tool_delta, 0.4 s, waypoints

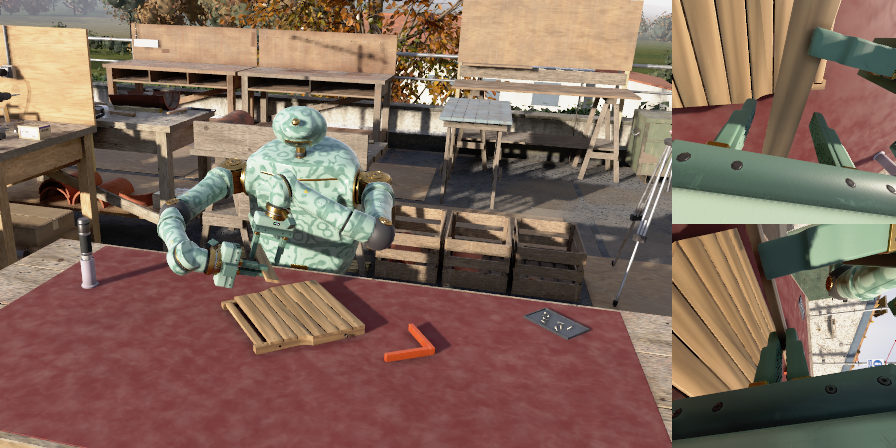R -176 689 1566, 93 26 27, 25 -97 8, 7. L -177 680 1644, -25 97 -7, -93 -26 -28, 62. Base. Camera 826, 1 33 94, 100 -3 0

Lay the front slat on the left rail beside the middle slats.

R500500500500500500493 L500500500500500500500 B500500461
